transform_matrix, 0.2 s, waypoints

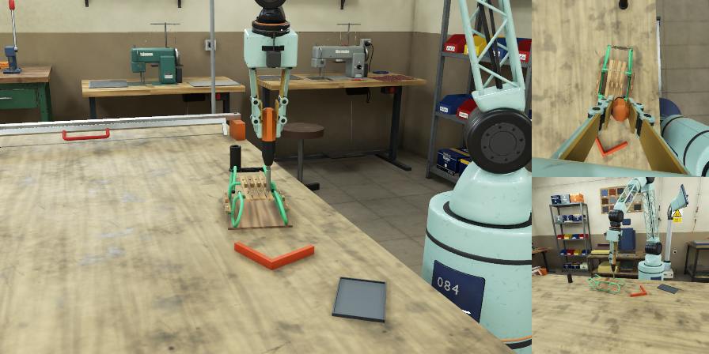R 278 -481 252, -9 -12 -99, -83 56 1, 33. Base. Camera 1208 527 547, -64 -70 -30, -74 67 1
matrix: -0.548 -0.831 -0.094 0.278 -0.823 0.556 -0.117 -0.481 0.149 0.014 -0.989 0.252; gripper: 0.033
base: 0.000 0.000 0.000

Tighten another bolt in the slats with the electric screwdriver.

matrix: -0.547 -0.831 -0.099 0.280 -0.822 0.556 -0.121 -0.481 0.156 0.015 -0.988 0.252; gripper: 0.000
